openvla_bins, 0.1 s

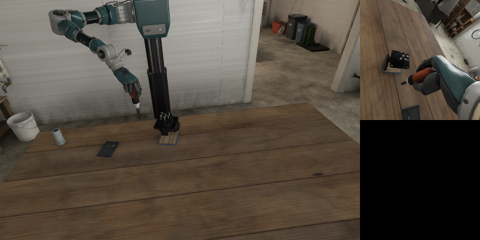R -222 -123 1069, 8 81 57, 78 30 -54, 26, tips 15 25 124, 23 67 125, 7 67 125, -10 43 56, -22 42 51. Base. Camera 761, -6 -83 -56

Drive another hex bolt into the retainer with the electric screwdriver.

124 134 134 128 116 118 29 128 128 128 128 128 128 128 128 128 128 128 128 128 128 128 128 128 128
